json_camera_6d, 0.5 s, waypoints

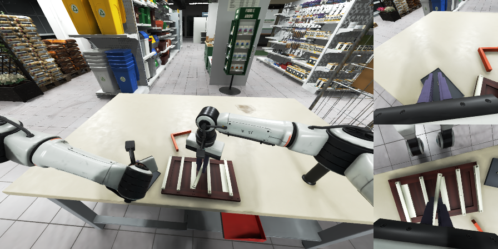R 64 188 535, 0 79 61, -90 -26 34, 12. L -216 168 525, -38 14 91, 86 -31 41, 14. Base. Head 4 38. Camera 535, 0 -79 -61
{"right": {"position": [0.064, 0.188, 0.535], "rotation": [-0.431, 0.552, -0.714, -0.902, -0.263, 0.342], "gripper": 0.012}, "left": {"position": [-0.216, 0.168, 0.525], "rotation": [-0.342, -0.940, 0.000, 0.858, -0.312, 0.408], "gripper": 0.014}, "base": [0.000, 0.000, 0.000], "head": [0.071, 0.662]}

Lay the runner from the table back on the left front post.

{"right": {"position": [0.038, 0.191, 0.541], "rotation": [-0.119, 0.608, -0.785, -0.993, -0.076, 0.093], "gripper": 0.000}, "left": {"position": [-0.216, 0.168, 0.525], "rotation": [-0.342, -0.940, 0.002, 0.858, -0.311, 0.409], "gripper": 0.014}, "base": [0.000, 0.000, 0.000], "head": [0.069, 0.662]}
